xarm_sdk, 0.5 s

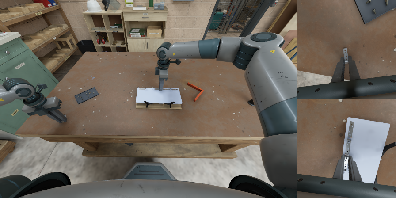R 650 -75 59, 0 -1 -100, -100 0 0, 13. L 411 522 15, 0 0 -100, 35 -94 0, 13. Base. Camera 132 4 557, 64 1 -77, 2 -100 0
right.set_servo_cartesian([649.9, -74.6, 58.9, -179.9, -0.5, -90.2])
right.set_gripper_position(87)
left.set_servo_cartesian([411.1, 521.8, 15.3, -179.8, 0.0, 20.7])
left.set_gripper_position(87)
base.move(0.0, 0.0, 0.0)

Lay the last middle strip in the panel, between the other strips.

right.set_servo_cartesian([649.8, -74.4, 58.0, -180.1, -0.2, -90.2])
right.set_gripper_position(412)
left.set_servo_cartesian([411.9, 522.6, 16.0, -179.8, 0.0, 20.7])
left.set_gripper_position(67)
